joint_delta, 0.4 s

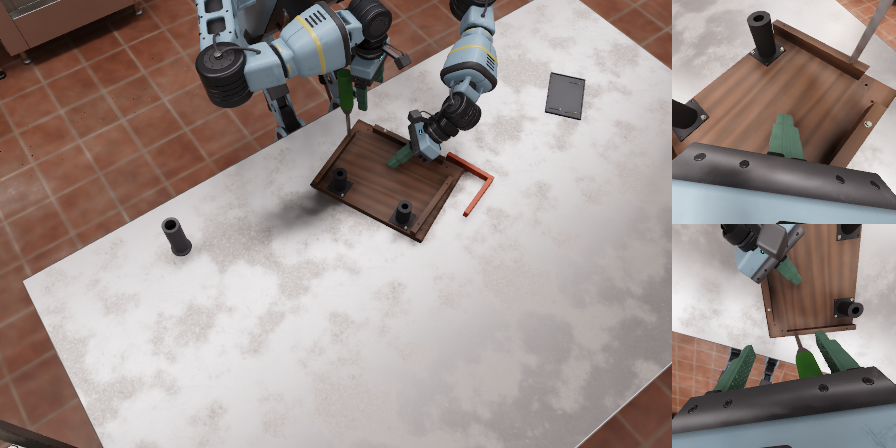R joints 121 32 -84 117 -90 93 -125, 439 -95 958, 8 3 -100, 49 -87 1, 84. L joints 99 7 -90 56 -59 59 -97, 543 -91 792, -24 -68 -69, -81 53 -25, 0. Torso joints 387. Base. Camera 1117 -696 1961, -39 29 -88, 59 81 1

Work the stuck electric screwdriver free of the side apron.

R500501500496500500496500 L491489491481492498495501 B500500500
